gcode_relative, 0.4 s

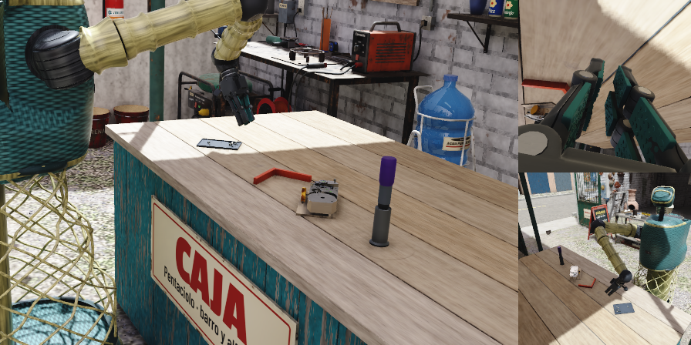R 729 14 122, 12 -54 -83, 97 23 -1, 14. Base. Camera -347 -1968 643, 48 83 -30, 87 -48 6

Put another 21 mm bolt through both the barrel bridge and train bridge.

G91 G1 X-9.1 Y64.8 Z-39.7 A-8.2 B-1.7 C-7.7 S14.0
